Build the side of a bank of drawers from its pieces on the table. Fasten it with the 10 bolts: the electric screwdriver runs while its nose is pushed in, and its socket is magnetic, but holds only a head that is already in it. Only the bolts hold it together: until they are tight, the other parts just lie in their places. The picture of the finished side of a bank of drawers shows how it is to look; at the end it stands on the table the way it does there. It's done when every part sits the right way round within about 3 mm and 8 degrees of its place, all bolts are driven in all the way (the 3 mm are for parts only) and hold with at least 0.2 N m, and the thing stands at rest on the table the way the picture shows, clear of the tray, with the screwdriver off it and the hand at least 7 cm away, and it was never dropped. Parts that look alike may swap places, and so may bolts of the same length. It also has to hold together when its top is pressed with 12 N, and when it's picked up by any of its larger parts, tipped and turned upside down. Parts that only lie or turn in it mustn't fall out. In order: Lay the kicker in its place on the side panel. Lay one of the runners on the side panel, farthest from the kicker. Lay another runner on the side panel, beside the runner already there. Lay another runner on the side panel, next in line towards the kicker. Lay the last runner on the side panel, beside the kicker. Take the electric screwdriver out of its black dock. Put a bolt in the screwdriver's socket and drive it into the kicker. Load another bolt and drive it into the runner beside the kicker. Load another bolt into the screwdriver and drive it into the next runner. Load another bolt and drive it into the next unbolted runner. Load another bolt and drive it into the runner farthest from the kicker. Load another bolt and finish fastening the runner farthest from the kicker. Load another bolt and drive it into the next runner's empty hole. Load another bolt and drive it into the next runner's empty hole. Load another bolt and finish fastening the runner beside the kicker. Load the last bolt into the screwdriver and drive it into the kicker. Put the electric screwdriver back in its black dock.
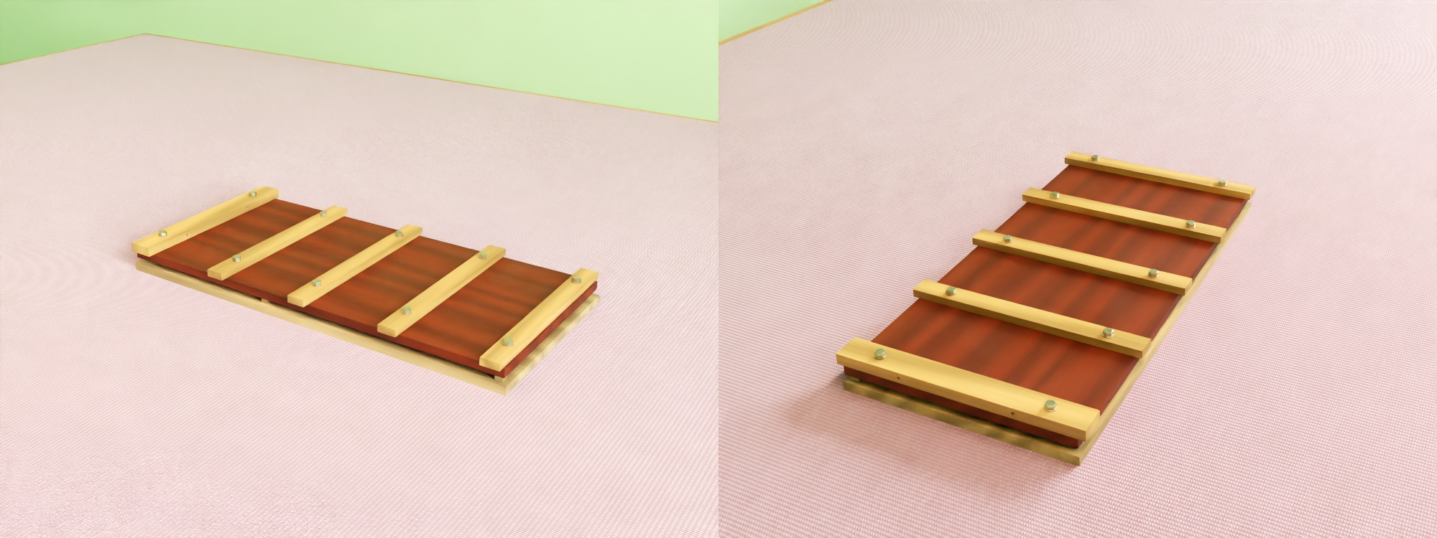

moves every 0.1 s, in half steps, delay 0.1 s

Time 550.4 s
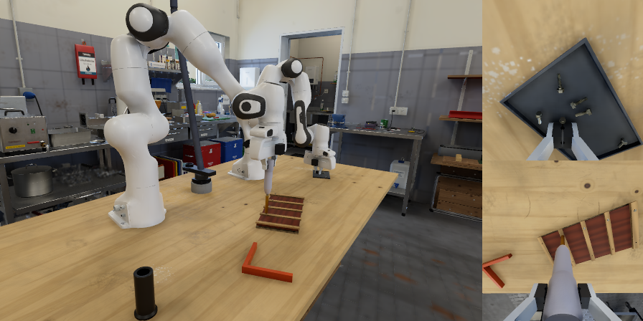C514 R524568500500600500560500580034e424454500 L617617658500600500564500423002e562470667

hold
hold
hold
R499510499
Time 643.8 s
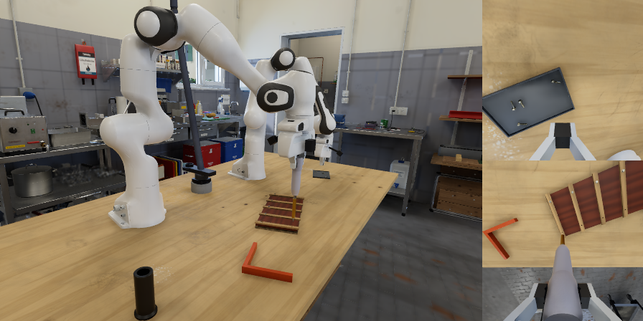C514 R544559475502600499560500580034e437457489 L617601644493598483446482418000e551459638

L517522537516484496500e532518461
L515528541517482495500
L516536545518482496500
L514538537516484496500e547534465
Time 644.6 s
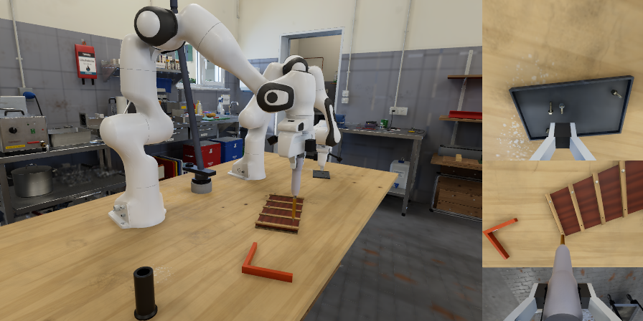C514 R544559475502600499560500580034e437457489 L622612658500600500464500407000e566469625

R500498500 L500502500
hold
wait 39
R500504500 L504502499
R499510499 L510504499e507508487
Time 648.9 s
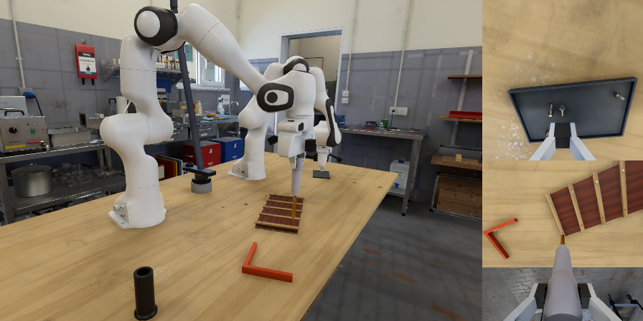C514 R544559475501600499560500580034e437457489 L622612658500600500464500407000e567470624

R496518499 L514506497
R496520499 L517508497e513514482
R497516500 L517508497
R500510500 L513506496
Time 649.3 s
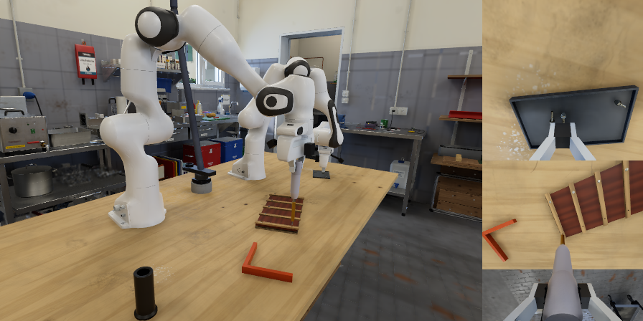C514 R544562475501600499560500580034e438457488 L625613657500600500464500407000e569472621

R500506500 L507504499
R500508500 L503506500
R500508500 L501506501
R500506500 L500504500
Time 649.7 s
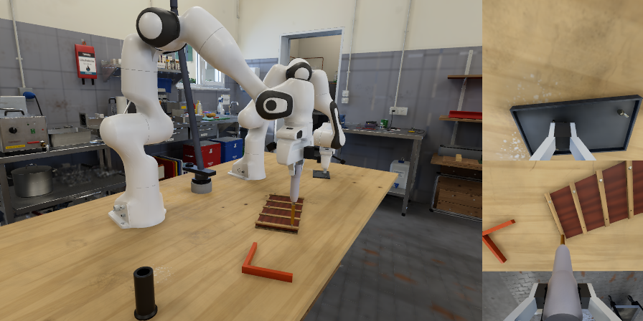C514 R544565475501600499560500580034e439458487 L627615657500600500464500407000e570474620

L500502500
L499502499
L497502494
L494502489
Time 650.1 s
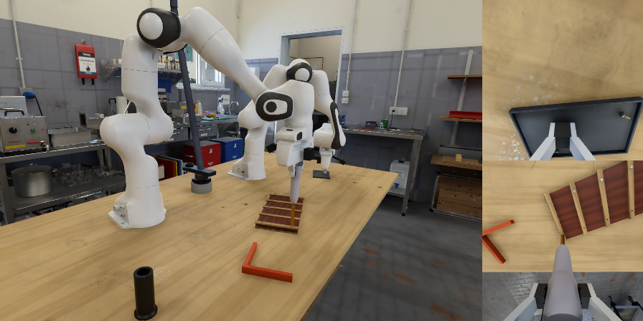C514 R544566475501600499560500580034e439458487 L627615657500600500464500407000e571474620

L493502484
L495502486
L497502489
L499500496
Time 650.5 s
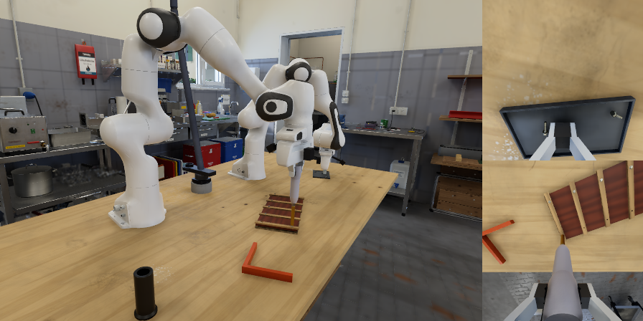C514 R544566475501600499560500580034e439458487 L626615654500600500464500407000e570473619

L499494499
L499486501500500500514e487492493
L487482507500500500508
L474486514
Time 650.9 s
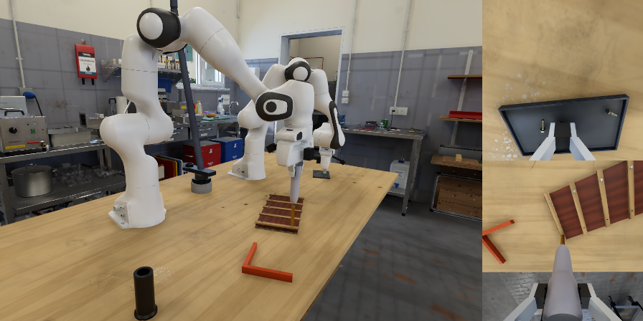C514 R544566475501600499560500580034e439458487 L626614654500600500464500407000e568472618

R500500500 L479492512
hold
hold
R499500499
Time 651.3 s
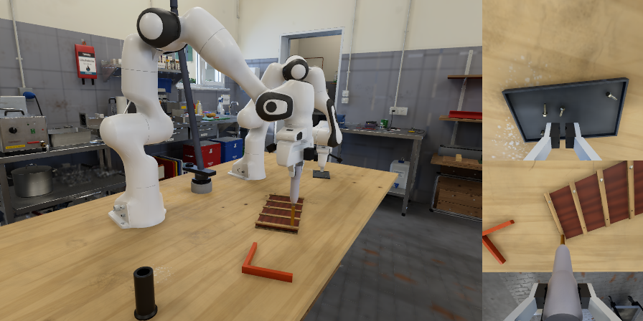C514 R544566475501600499560500580034e439458487 L622612656500600500464500407006e566470620

hold
hold
R500500500
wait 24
R500502500 L500502500500506500500
R500506500 L500506500500516500500
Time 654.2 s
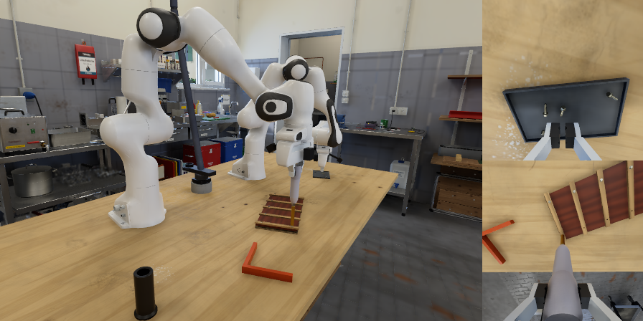C514 R543566475502600499560499580034e439458487 L622612656500600500464500407006e566470620

R499510501 L500512503500524500500
R497514500 L500514503500528500500
R497514500 L500514503500522500500
L501512501500512500500
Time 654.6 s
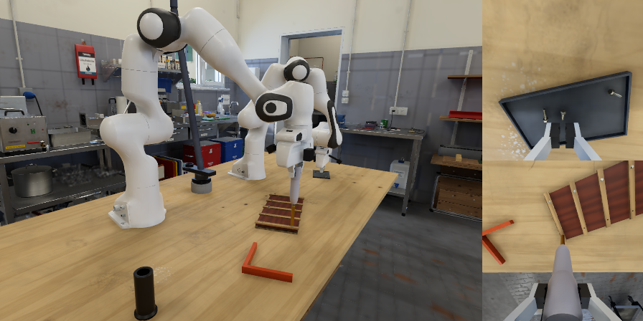C514 R543567475502600499560500580034e439458486 L622614656500600500449500414006e568471621

R499512501 L500510500
L499508501
L500506500
L500504500
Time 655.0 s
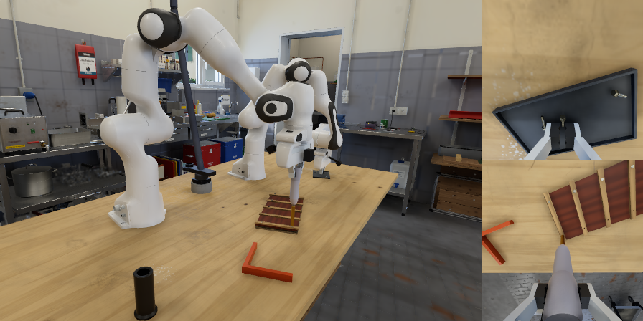C514 R544567475501600499560500580034e440458486 L622616656500600500445500417006e570473621

L500502500
hold
hold
L500500500500500500494
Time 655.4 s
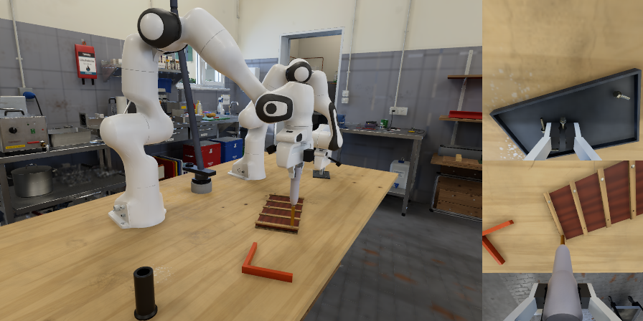C514 R544567475501600499560500580034e440458486 L622617657500600500445500416006e570473621

hold
hold
hold
hold
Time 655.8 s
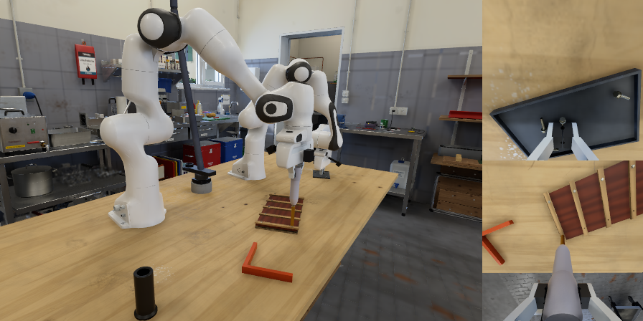C514 R544567475502600499560500580034e440458486 L622617657500600500445500416002e570473621

R497510500
hold
hold
hold
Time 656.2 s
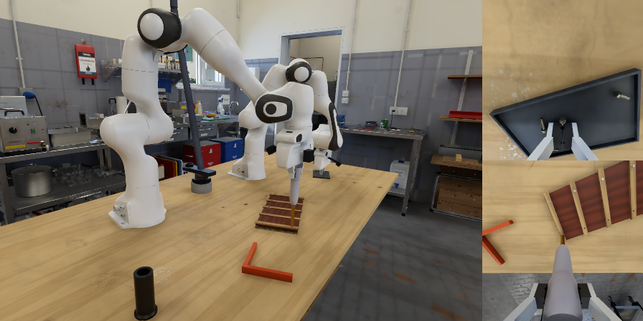C514 R543568475502600499560500580034e440458486 L622617657500600500445500416002e570473621

hold
hold
hold
hold
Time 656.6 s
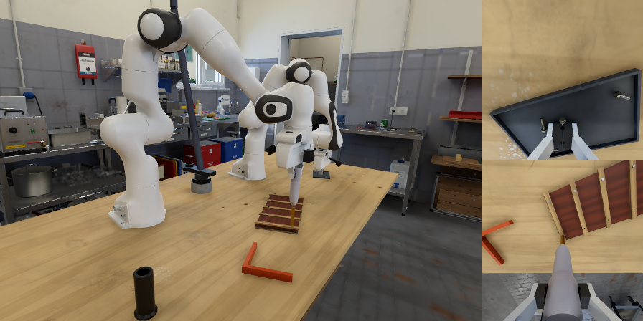C514 R543568475502600499560500580034e440458486 L622617657500600500445500416002e570473621

R499510501
hold
hold
R497510500
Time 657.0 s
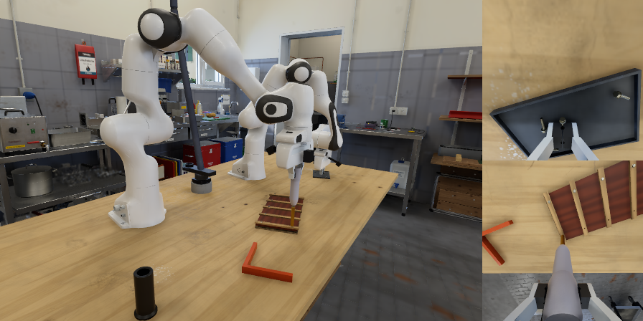C514 R543568475502600499560500580034e440458486 L622617657500600500445500416002e570473621

hold
R499510499
hold
R497510500
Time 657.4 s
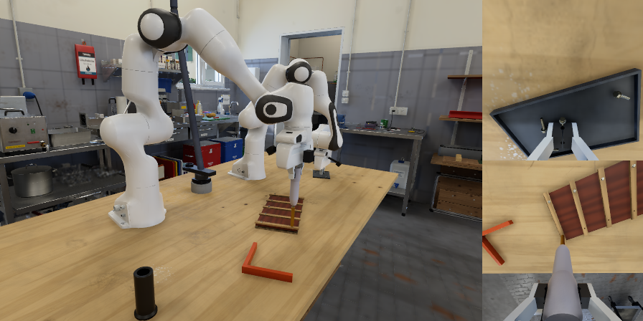C514 R543568475502600499560500580034e440458486 L622617657500600500445500416002e570473621

hold
R499510501
hold
hold
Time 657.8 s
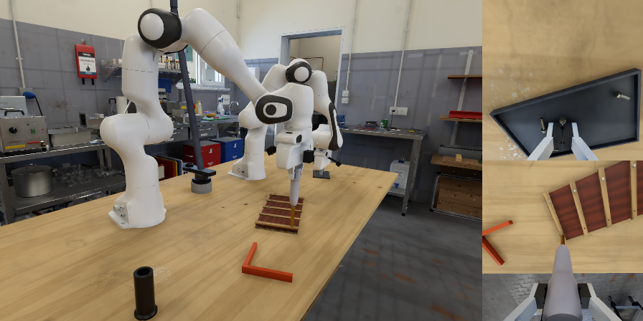C514 R543568475502600499560500580034e440458486 L622617657500600500445500416002e570473621

R499510499
hold
R499512499
hold
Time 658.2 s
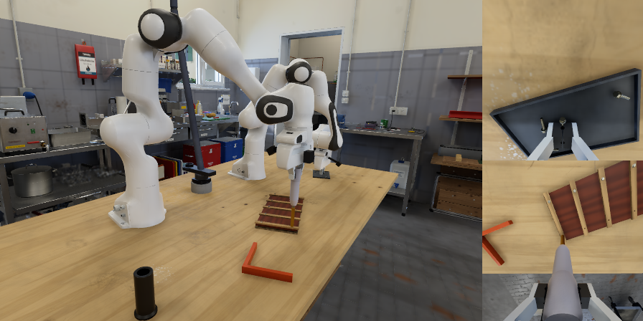C514 R544568475501600499560500580034e440458486 L622617657500600500445500416002e570473621

hold
R497512500
hold
hold
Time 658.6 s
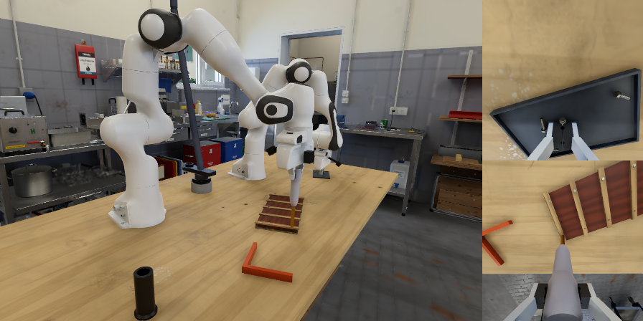C514 R544568475501600499560500580034e440458486 L622617657500600500445500416002e570473621

hold
hold
hold
hold
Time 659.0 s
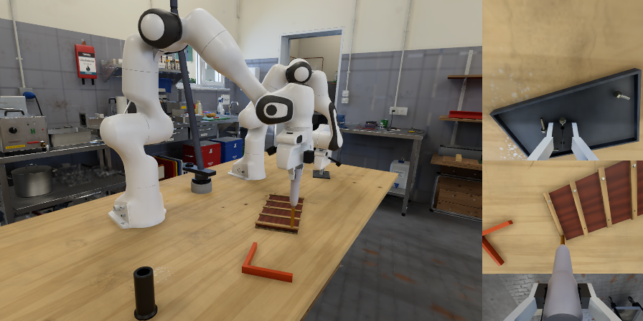C514 R544568475501600499560500580034e440458486 L622617657500600500445500416002e570473621

hold
hold
hold
hold
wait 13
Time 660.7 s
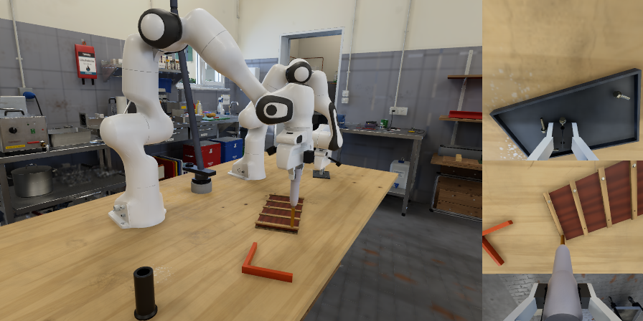C514 R544568475501600499560500580034e440458486 L622617657500600500445500416002e570473621

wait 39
R497510500
R499504501 L500494500
R501498504499500501500 L500486500
R511500514491500506500 L499476496497502500500
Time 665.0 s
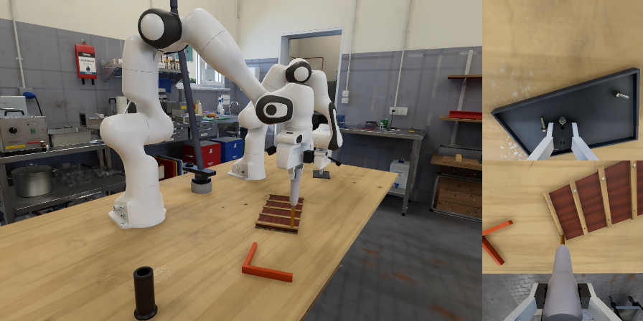C514 R544568475501600499560500580034e440458486 L622616657500600500445500416002e570473621

R518504527484500513500e528514486 L494468489496504501500
R525506534481500515500 L490460479491508503500
R525508534481500515500 L486454463489514506500
R525508537480498514500 L479452447482520507500
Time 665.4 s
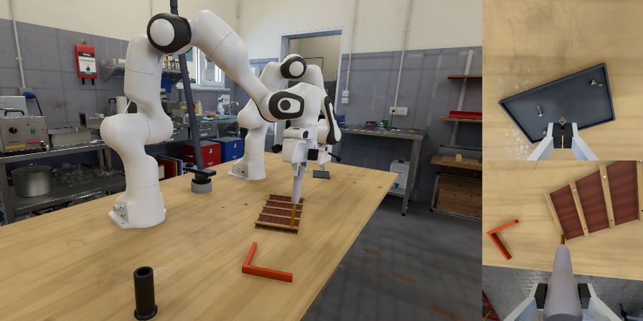C514 R548568481491599486560516578034e445461484 L621609653499600496441496419002e563468623

R526508536480498514500 L474452430476526510500
R526508533483500514500 L468456416470530510500
R524508530484500513500 L466460408466532508500
R519502526489498508500 L464464406463534508500
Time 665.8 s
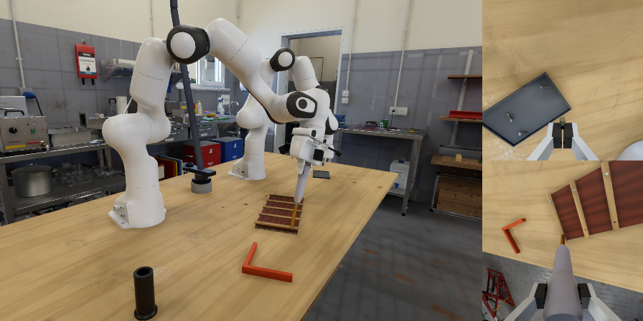C514 R553570488480594471557535574034e456467484 L615599637491597479427479435002e550459630

R513492516494500506500 L464468406462534507500
R504474504500500500500 L463470405462534504500
R500464500504500496500 L462472403459532501500
R500464506506500494500 L460474402458530499500
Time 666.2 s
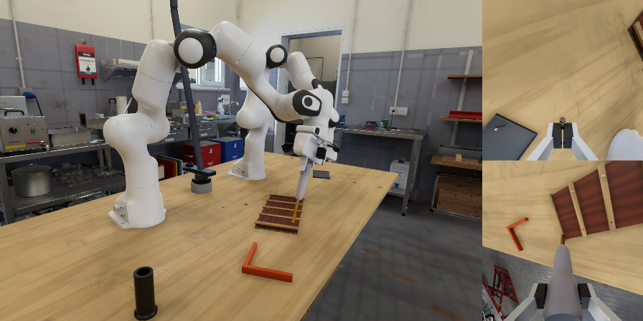C514 R555567490478592468556539574034e460469485 L607592618479588457415462463002e543456635

R504472516506500497500 L459478401458528499500
R510464530507500496500 L459482401458528497500
R516450540509500494500 L460486399456526495500
R522438551510500490500 L463488399455524494500
